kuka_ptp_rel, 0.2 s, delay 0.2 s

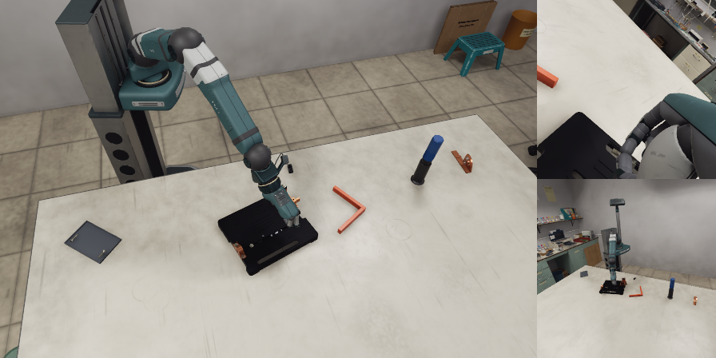R joints 49 57 72 14 8, 543 -532 80, 7 5 -100, 56 -83 0, 0, tips 18 38 106, 19 52 108, 6 45 63. Torso joints 606. Base. Camera 485 -1180 1047, 0 65 -76, 100 1 0

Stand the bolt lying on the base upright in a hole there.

PTP_REL {A1 -0.86, A2 -0.11, A3 0.22, A4 -0.12, A5 0.27}
SET_base({forward -0.1, left 0.0, turn_left 0.99})
